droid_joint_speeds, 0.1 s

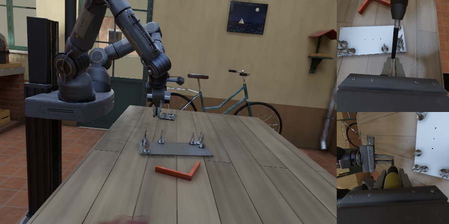R joints 13 29 -8 105 32 61 -50, 426 -194 210, -2 71 -70, 16 -69 -70, 35. L joints -3 56 23 105 -10 16 115, 424 -92 123, 0 -60 -80, -100 -1 1, 10. Torso joints 548. Base. Camera 482 -1251 415, 0 97 -23, 100 2 9

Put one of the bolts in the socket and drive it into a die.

[0.01, -0.14, -0.06, -0.08, -0.11, 0.18, 0.08, 1.00, 0.10, -0.23, 0.08, 0.12, 0.05, 0.13, -0.03, 0.92, 0.001, 0.000, 0.000, 0.00]
